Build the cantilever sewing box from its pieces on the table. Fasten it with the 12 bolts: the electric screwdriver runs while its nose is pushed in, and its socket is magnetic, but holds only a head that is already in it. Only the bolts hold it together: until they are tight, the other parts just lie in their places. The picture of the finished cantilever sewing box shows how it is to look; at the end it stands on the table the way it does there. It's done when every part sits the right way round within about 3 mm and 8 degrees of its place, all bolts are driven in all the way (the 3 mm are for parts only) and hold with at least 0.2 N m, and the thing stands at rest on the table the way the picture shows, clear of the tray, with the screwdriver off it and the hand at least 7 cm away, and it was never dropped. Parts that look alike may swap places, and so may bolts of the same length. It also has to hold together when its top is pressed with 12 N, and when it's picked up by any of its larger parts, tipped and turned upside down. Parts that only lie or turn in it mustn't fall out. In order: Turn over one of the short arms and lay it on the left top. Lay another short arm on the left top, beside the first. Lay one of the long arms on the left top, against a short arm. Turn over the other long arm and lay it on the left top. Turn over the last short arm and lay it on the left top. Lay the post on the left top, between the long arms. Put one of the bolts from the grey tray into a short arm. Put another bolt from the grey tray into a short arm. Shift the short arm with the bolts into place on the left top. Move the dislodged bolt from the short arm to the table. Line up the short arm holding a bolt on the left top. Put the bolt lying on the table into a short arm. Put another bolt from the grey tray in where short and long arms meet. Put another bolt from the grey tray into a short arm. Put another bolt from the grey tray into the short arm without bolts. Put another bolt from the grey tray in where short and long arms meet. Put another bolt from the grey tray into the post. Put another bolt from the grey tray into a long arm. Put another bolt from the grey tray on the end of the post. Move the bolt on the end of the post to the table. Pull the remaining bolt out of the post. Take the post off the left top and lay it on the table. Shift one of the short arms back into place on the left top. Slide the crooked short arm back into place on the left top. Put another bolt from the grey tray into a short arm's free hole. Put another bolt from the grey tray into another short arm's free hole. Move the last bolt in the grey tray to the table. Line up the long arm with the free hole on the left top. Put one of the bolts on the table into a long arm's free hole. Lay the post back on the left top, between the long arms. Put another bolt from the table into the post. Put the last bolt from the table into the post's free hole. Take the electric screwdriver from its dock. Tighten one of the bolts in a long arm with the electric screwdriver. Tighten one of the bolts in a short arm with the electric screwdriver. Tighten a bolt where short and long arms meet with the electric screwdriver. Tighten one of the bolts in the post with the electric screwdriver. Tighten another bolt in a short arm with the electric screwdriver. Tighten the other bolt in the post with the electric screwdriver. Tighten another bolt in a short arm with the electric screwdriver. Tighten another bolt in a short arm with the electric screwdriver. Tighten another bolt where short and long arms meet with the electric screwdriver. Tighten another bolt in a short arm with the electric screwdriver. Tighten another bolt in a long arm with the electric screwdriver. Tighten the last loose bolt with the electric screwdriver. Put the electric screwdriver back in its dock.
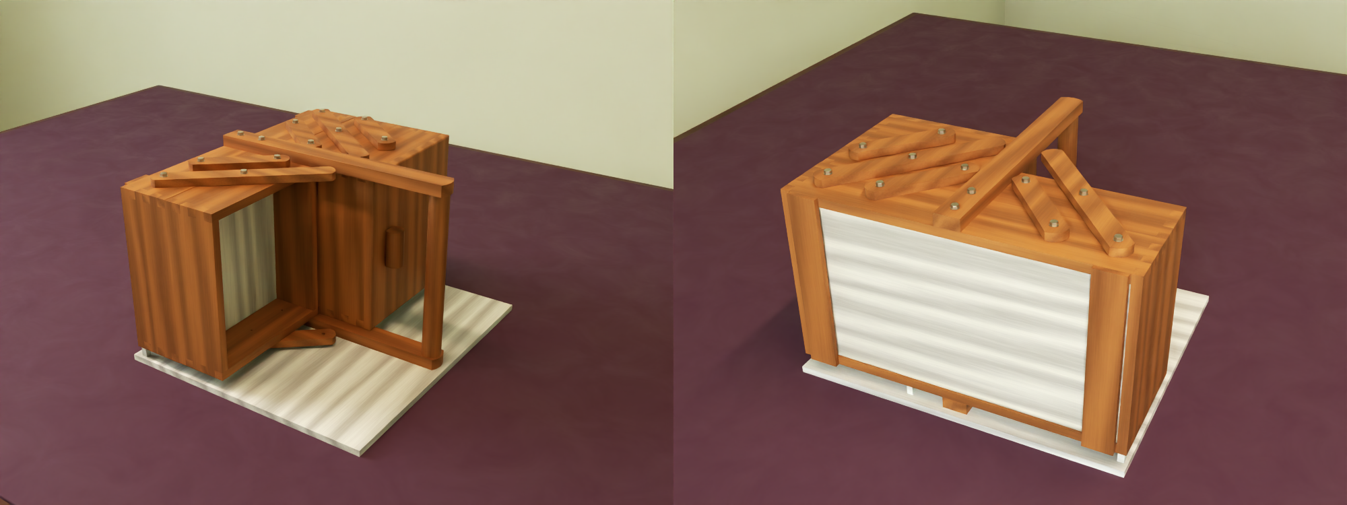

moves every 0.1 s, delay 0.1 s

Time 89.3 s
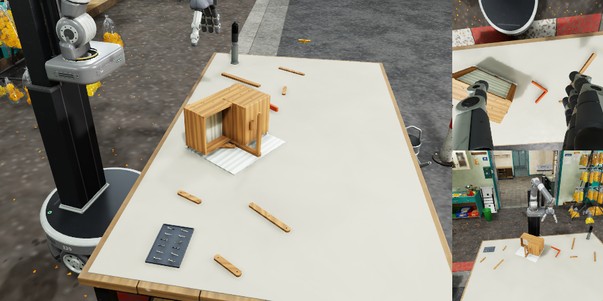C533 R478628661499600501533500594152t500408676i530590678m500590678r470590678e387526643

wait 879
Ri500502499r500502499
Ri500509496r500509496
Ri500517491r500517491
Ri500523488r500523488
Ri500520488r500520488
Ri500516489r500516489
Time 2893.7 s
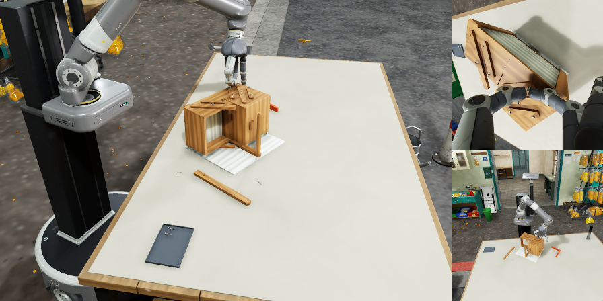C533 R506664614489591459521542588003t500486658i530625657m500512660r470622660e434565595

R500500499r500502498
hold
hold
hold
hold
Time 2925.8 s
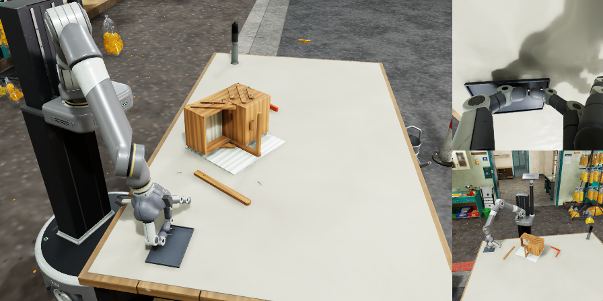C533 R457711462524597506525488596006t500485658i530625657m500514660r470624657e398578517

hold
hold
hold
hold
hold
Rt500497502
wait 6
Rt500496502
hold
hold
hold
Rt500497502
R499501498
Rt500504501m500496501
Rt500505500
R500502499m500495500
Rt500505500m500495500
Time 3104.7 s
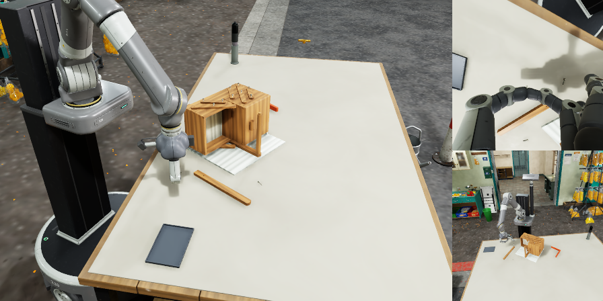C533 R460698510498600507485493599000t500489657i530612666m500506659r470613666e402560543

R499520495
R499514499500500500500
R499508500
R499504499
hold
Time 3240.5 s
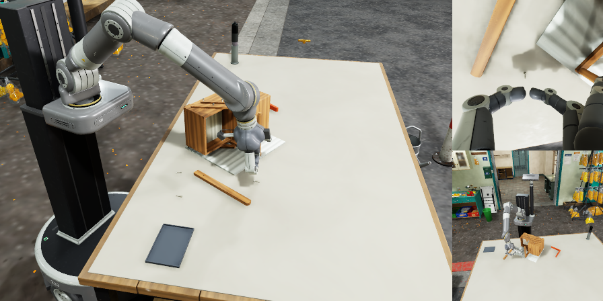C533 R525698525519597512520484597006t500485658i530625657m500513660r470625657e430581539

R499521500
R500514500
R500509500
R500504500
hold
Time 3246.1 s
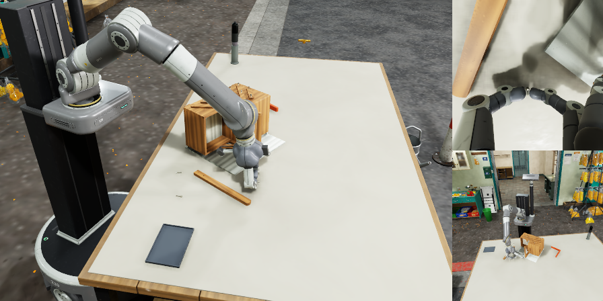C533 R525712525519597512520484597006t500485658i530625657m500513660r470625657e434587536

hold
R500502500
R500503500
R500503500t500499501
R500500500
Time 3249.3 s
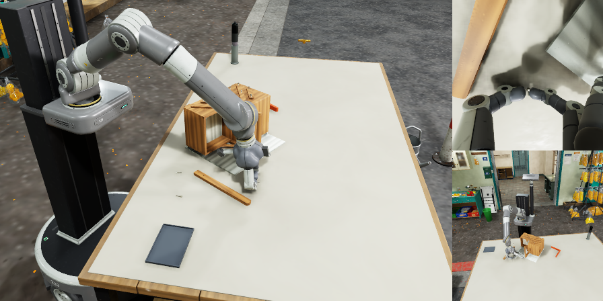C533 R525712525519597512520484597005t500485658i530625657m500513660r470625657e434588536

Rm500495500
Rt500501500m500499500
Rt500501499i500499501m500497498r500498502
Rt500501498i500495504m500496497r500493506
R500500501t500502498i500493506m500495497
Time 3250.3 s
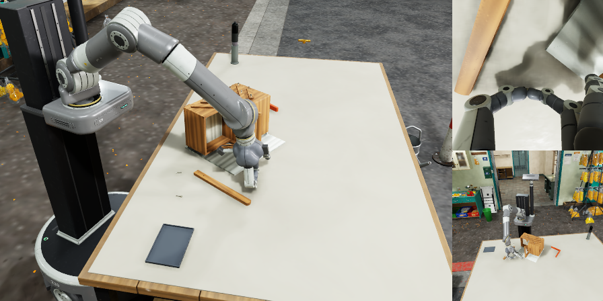C533 R525710524519597512520484597000t500487658i530613666m500508659r470613666e433587536

R500489500i500495503r500494504
R500490500i500496503r500494504
R500494500
R500498500i500498501r500497501
Ri500499500
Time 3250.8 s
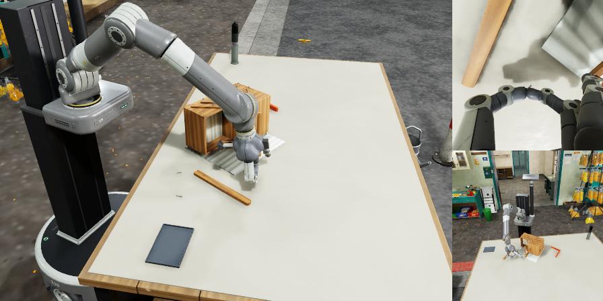C533 R525705524519597512520484597000t500487658i530609669m500508659r470606671e432584537

hold
Ri500498501e497502494
hold
hold
hold
hold
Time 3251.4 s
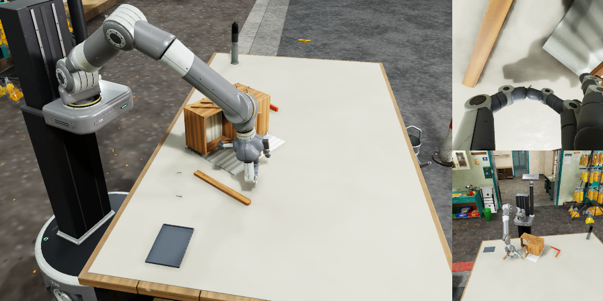C533 R525705524519597512520484597000t500487658i530606671m500508659r470605671e431585536

hold
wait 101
Rm500497499r500501500
R500499500t500502499i500501499m500498499r500502499
R499497499i500502499r500503499
R499493499i500503498r500503498
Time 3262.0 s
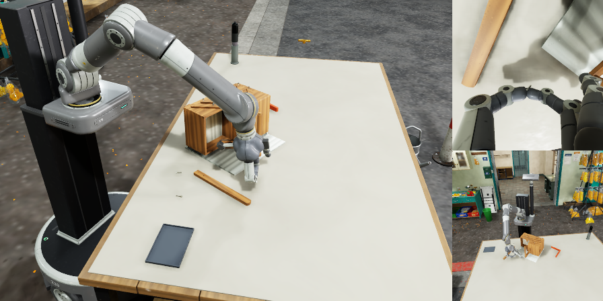C533 R525705524519597512520484597000t500487658i530606671m500508659r470606670e431585536

R500488500i500503498r500503498
R500480500i500503498r500503498
R500472500i500503498
R501467500r500502499
R501465500i500502499r500502499
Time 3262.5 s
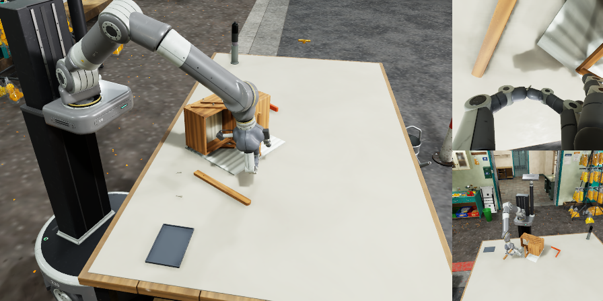C533 R525694524519597512520484597000t500487658i530610668m500508659r470610668e428580537

R501465500i500502499
R500465499
R500466500
R500465501
R498465503499500501500
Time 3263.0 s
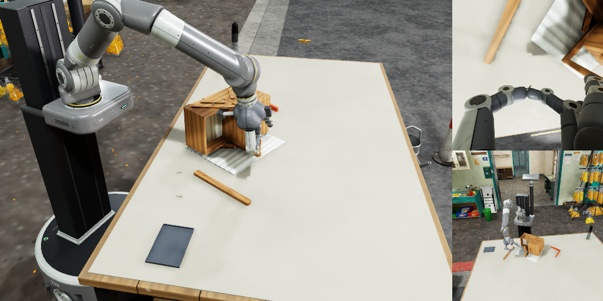C533 R525674524519597512520484597000t500487658i530612667m500508659r470612667e423573541

R494467506498499501500
R489471513497498502500
R482475520495498503500
R475481527493497504500r500501499
R470485532491495505500
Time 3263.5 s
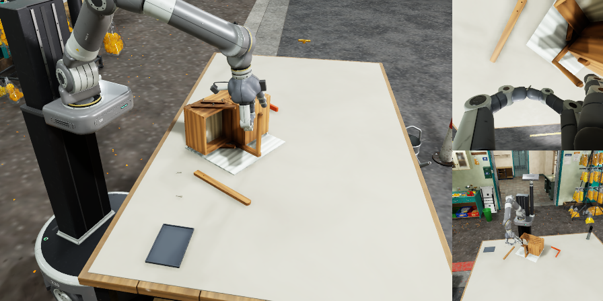C533 R519658531516599506518492598000t500487658i530612667m500508659r470612667e417564550

R468488534490495505500
R466489534490495505500
R465490534490495505500
R466491535489495505500
R466491536489495505500
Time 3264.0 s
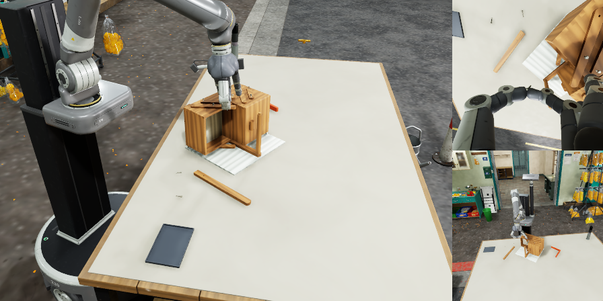C533 R500652550509599488508512599000t500487658i530612667m500508659r470613666e403551568

R466490537489494505500
R466490538489494504500
R467492537489495504500
R469496535490495504500
R473503531491495503500
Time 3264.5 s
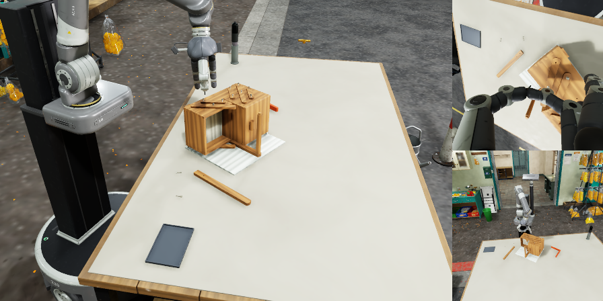C533 R481647570505594467496533594000t500487658i530612667m500508659r470613666e388545584

R479512524493496502500
R486520516495498502500
R492524508
R496524503500499501500
R498518501
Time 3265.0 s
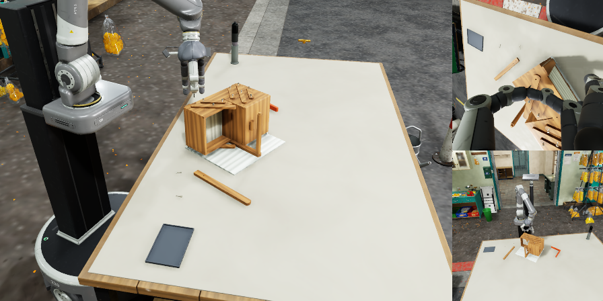C533 R473656579504591458490542590000t500487658i530612667m500508659r470613666e386544587

R499511501
R500505500
R500501500
R500500500
hold
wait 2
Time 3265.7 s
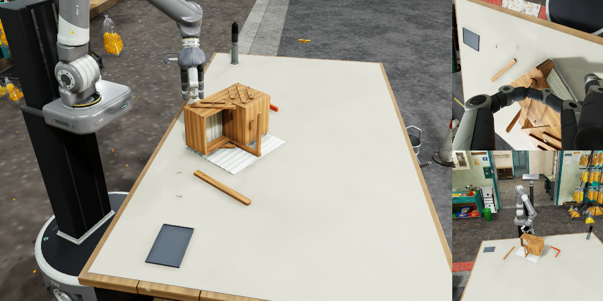C533 R472660579504591459489542590000t500487658i530612667m500508659r470613666e389545586

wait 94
R500503500
R500504499
R500503499
hold
hold
hold
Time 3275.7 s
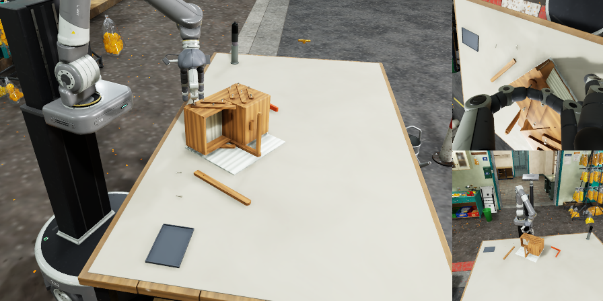C533 R472662579504591459489542590000t500487658i530612667m500508659r470613666e390545586

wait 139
R500501500
hold
hold
hold
hold
R500500499
hold
hold
hold
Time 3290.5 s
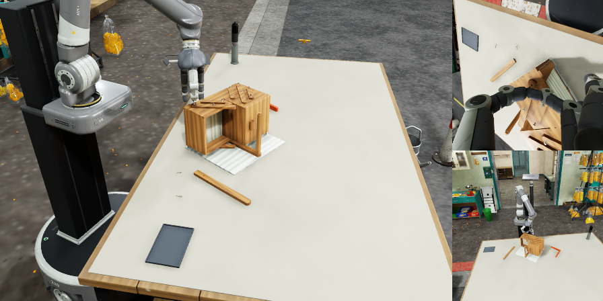C533 R472662579504591459489542590000t500487658i530612667m500508659r470613666e390545586

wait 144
R500501500
R500502500
R500502500
hold
hold
hold
hold
hold
hold
hold
hold
hold
hold
hold
hold
hold
hold
hold
hold
hold
hold
hold
hold
hold
hold
hold
hold
hold
hold
hold
hold
hold
hold
hold
hold
hold
hold
hold
hold
hold
hold
hold
hold
hold
hold
hold
hold
R500501500e498503501
hold
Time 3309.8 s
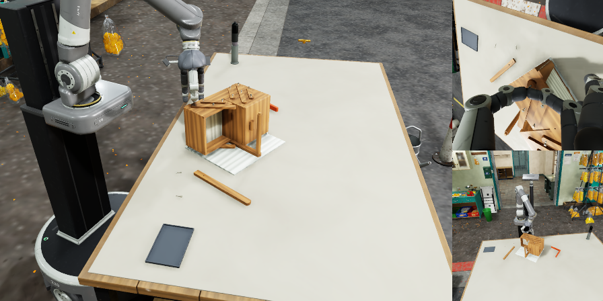C533 R472663579504591459489542590000t500487658i530612667m500508659r470613666e390545586

hold
hold
hold
hold
hold
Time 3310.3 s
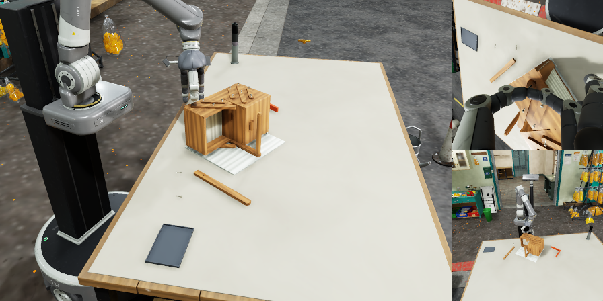C533 R472663579504591459489542590000t500487658i530612667m500508659r470613666e390546586

hold
hold
hold
hold
hold
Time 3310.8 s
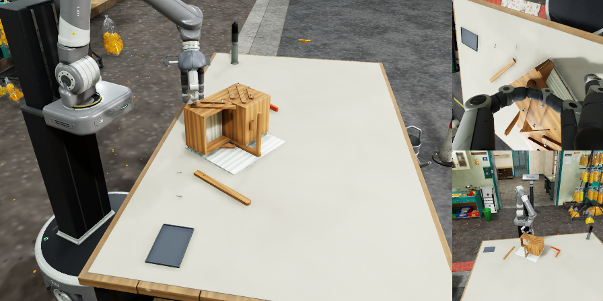C533 R472663579504591459489542590000t500487658i530612667m500508659r470613666e390546586

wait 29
R500501500
hold
hold
hold
hold
hold
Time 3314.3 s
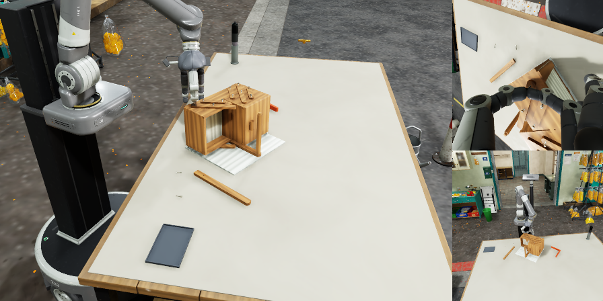C533 R472663579504591459489542590000t500487658i530612667m500508659r470613666e390546586

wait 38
R499501500
hold
R500500500
hold
hold
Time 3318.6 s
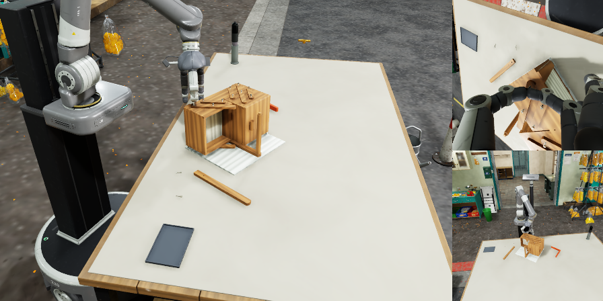C533 R472663579504591459489542590000t500487658i530612667m500508659r470613666e390546586

hold
hold
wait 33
R500501500
R500502500e498504500
hold
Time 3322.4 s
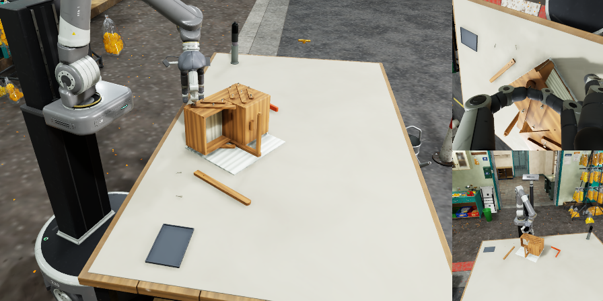C533 R472664579504591459489542590000t500487658i530612667m500508659r470613666e390546586

hold
hold
hold
hold
hold
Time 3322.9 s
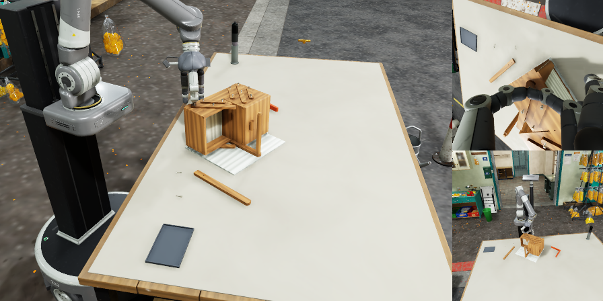C533 R472664579504591459489541590000t500487658i530612667m500508659r470613666e390547586

hold
hold
hold
hold
hold
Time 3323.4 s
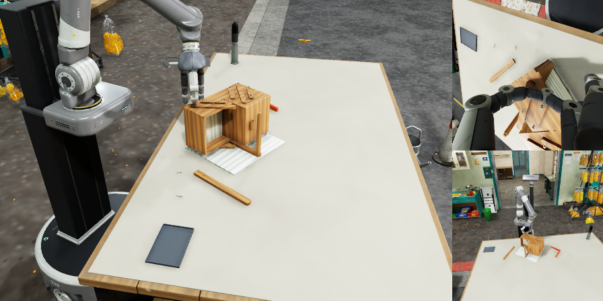C533 R472664579504591459489542590000t500487658i530612667m500508659r470613666e390547586

hold
hold
hold
hold
hold
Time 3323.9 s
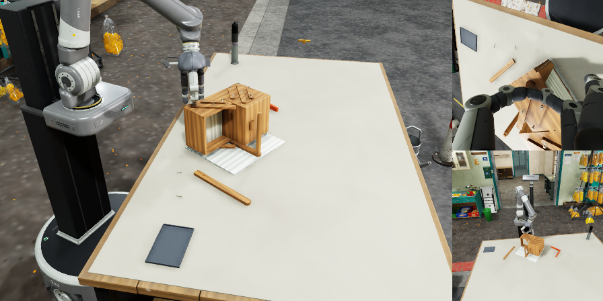C533 R472664579504591459489541590000t500487658i530612667m500508659r470613666e390547586

hold
hold
hold
hold
hold
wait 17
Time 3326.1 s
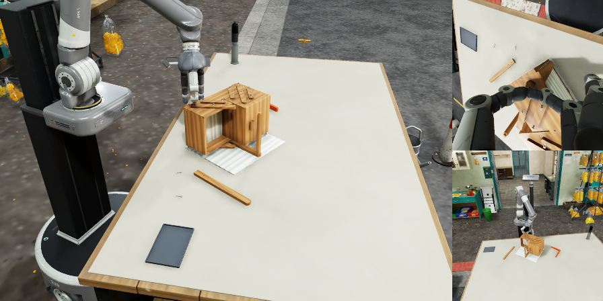C533 R472664579504591459489541590000t500487658i530612667m500508659r470613666e390547586

hold
hold
hold
hold
hold
hold
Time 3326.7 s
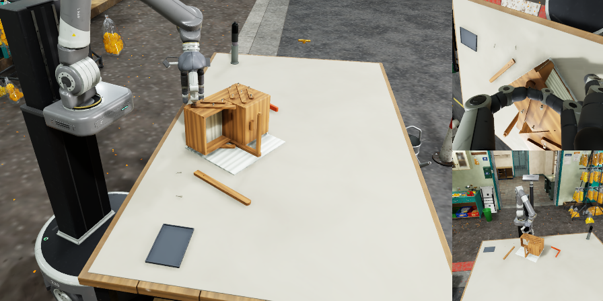C533 R472664579504591459489541590000t500487658i530612667m500508659r470613666e390547586

hold
hold
hold
hold
hold
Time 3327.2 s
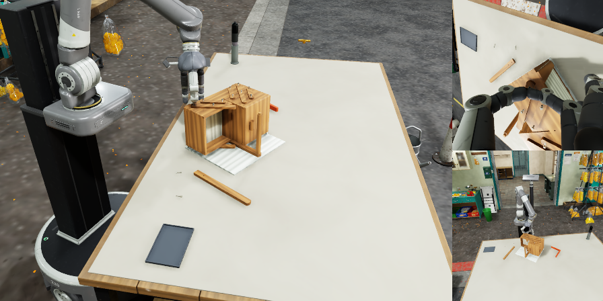C533 R472664579504591459489541590000t500487658i530612667m500508659r470613666e390547586

hold
hold
hold
hold
hold
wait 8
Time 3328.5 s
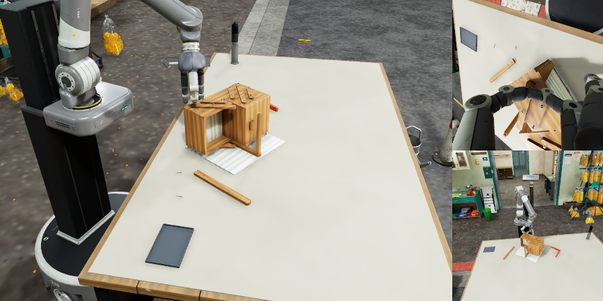C533 R472664579504591459489541590000t500487658i530612667m500508659r470613666e390547586

hold
hold
hold
hold
hold
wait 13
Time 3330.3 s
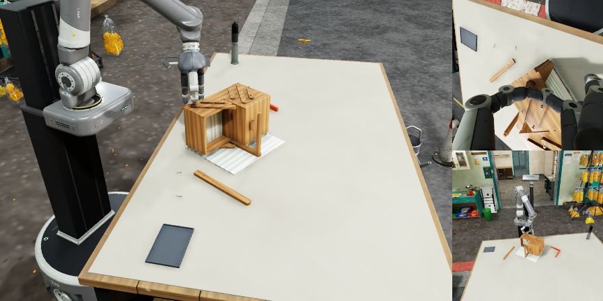C533 R472664579504591459489541590000t500487658i530612667m500508659r470613666e390547586

hold
hold
hold
Rt500501500m500499500
Rt500500499m500499500
Rt500498500m500502500
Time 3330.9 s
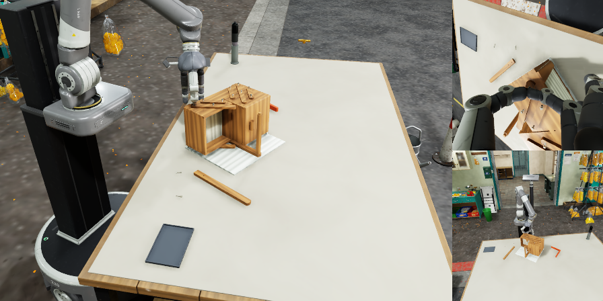C533 R472664579504591459489541590000t500487658i530612667m500508660r470613666e390547586

Ri500506496m500504500r500505496
Ri500509493r500508494
Ri500509493r500509493
Ri500506495r500507495
Rr500504496
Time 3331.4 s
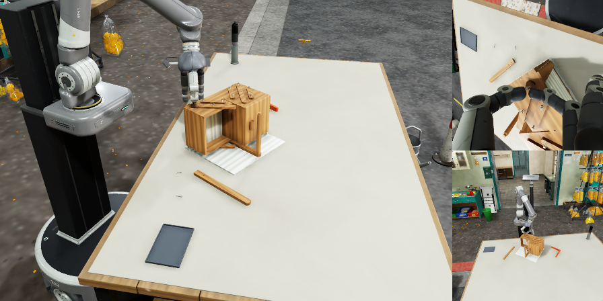C533 R472664579504591459489541590003t500485658i530620661m500512660r470621660e390547586

Ri500504497r500502498
Rr500501499
hold
hold
hold
hold
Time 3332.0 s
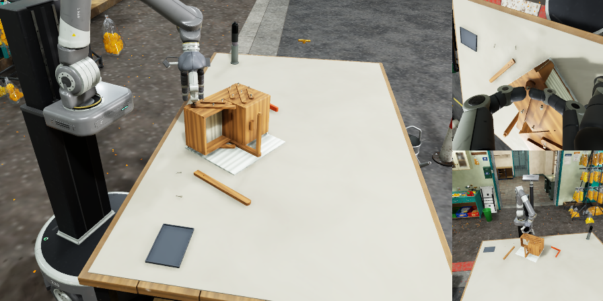C533 R472664579504591459489541590004t500485658i530624657m500512660r470625657e390547586

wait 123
Rt500498500m500502500
R500499500
R500498501
R500496501
R500494501
R499492501
R499491501
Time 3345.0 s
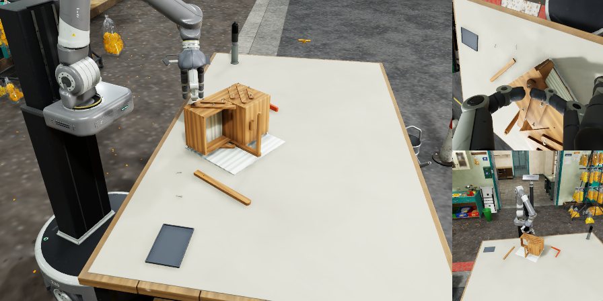C533 R472662579504591459489541590007t500484658i530624657m500514660r470625657e389547586

R500493500
hold
hold
hold
hold
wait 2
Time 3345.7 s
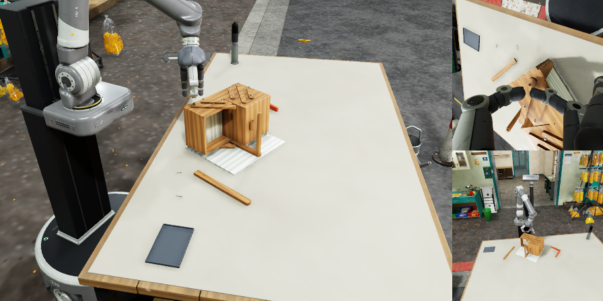C533 R472660580504591459489542590007t500484658i530624657m500514660r470625657e387546587

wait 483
R500499500
R500496500
R500492500
R500486499500501500500
R501479499500502500500
R502477497502506500500t500492500m500509500
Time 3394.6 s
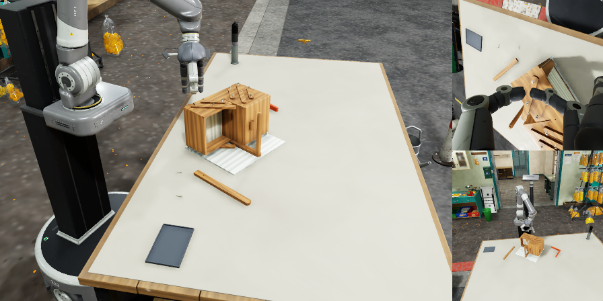C533 R472655579504591459490542590007t500484658i530624657m500514660r470624657e385546588

R503479494504511500500t500490500m500510500
R504485489505517500500
R505493486507524500500
R507500483508527499500
R507504481508529498500
